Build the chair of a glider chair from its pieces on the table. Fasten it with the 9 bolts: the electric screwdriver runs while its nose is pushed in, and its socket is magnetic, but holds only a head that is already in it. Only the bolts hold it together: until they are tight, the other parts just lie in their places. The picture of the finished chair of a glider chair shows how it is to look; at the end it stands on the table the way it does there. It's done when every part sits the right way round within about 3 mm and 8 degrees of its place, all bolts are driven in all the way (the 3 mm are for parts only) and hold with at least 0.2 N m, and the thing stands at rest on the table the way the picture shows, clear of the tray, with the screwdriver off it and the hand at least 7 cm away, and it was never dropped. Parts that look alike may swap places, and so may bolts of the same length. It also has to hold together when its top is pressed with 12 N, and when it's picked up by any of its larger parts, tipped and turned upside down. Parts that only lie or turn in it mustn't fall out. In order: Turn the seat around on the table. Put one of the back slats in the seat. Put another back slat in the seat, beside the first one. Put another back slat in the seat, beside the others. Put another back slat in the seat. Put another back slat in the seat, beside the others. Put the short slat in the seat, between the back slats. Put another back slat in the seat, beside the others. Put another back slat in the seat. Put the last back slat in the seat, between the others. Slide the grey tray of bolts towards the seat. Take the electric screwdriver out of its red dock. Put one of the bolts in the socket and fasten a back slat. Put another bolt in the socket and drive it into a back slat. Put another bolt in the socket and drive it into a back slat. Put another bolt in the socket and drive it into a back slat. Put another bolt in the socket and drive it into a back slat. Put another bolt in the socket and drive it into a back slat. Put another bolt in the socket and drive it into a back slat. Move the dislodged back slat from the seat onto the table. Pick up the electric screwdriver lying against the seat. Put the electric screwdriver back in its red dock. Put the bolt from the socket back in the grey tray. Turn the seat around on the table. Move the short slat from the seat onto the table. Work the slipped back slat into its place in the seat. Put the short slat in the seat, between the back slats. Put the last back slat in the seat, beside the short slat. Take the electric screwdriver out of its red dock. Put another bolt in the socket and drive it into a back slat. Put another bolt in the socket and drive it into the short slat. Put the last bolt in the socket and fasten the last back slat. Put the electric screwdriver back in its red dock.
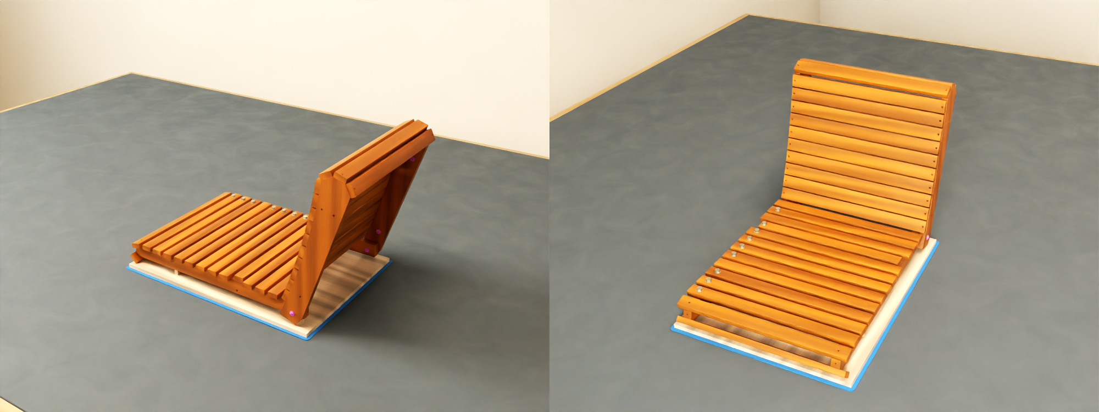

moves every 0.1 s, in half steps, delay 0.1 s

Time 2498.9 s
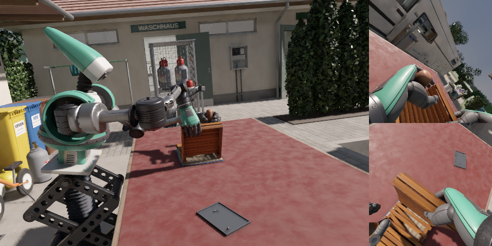C513 R510580536509588546529542414000t518539624i521554621m503549626r488547620l472554609e471537456 L531569556500499400400501500026t514479625i521438625m504438625r487437621l472435609e424587614

hold
Rm502487492
Rm502485492r500499500
hold
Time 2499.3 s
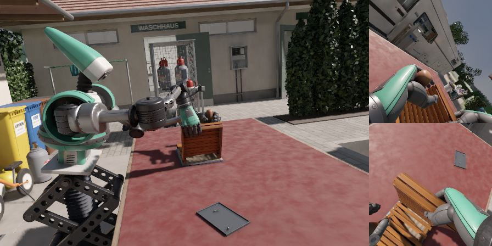C513 R510580536509588547529543414000t518539624i521554621m503549626r488547620l472554609e471537456 L531569556500499400400500500026t514479625i521438625m504438625r487437621l473434609e423587615

hold
Rm502485491r500501500
hold
hold
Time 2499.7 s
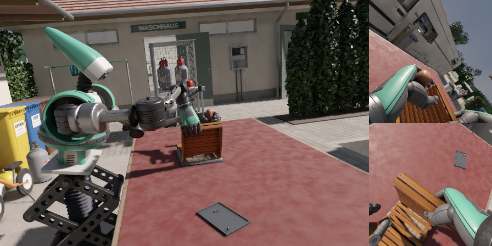C513 R510580536509588547529543414000t518539624i521554621m504549626r488547620l472554609e471537456 L530569556500499400400500500028t514481625i521438625m504438625r487437621l473434609e423587615

Rr501498499
hold
hold
hold
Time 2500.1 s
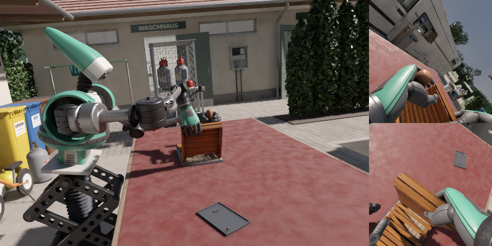C513 R510580536509588547529542414000t518539624i521554621m504549626r488547620l472554609e471537456 L531569556500499400400500500028t514481625i521438625m504438625r487437621l473434609e424587615

hold
hold
hold
L497498491
